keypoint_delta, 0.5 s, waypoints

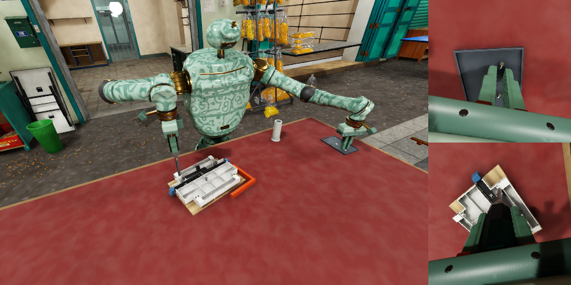R -168 405 593, 0 100 0, -24 0 97, 33. L 622 576 788, 0 100 -1, -100 0 -8, 11. Base. Camera 598, -3 55 83, 100 5 0

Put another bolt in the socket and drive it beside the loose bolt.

R500502502492500532508500468 L500504500500500500500500500 B500500500
